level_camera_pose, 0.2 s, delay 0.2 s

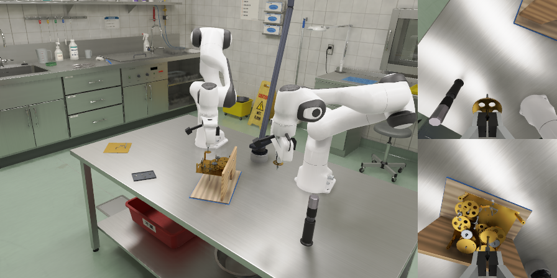R 14 646 1485, 1 100 -2, -11 2 99, 3. L 285 565 1175, -2 100 5, -5 -5 100, 2. Camera 858, 1 39 92, 100 -3 0
R504661621501600498489502599003 L571641544498600505495495600002

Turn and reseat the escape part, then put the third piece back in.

R503661621501600499458501591000 L571641544498600505495495600000
